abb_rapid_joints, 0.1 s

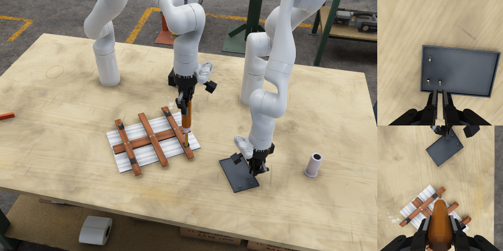R joints 61 41 23 59 -15 82 42, 429 122 253, 1 0 -100, 99 -11 1, 30. L joints -19 39 -19 109 21 35 41, 485 375 49, 0 0 -100, -82 -58 0, 8. Camera 1254 307 1014, -69 -15 -71, -21 98 0
T_ROB_R: MoveAbsJ [61.4,40.8,23.5,59.2,-15.2,82.3,42.2], vmax, fine, tool0;
T_ROB_R: g_MoveTo 30.5;
T_ROB_L: MoveAbsJ [-19.1,39.2,-19.1,108.9,21.4,35.3,41.1], vmax, fine, tool0;
T_ROB_L: g_MoveTo 8.0;

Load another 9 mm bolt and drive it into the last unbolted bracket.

T_ROB_R: MoveAbsJ [61.4,40.7,23.5,59.0,-15.2,82.5,42.2], vmax, fine, tool0;
T_ROB_R: g_MoveTo 0.0;
T_ROB_L: g_MoveTo 9.0;
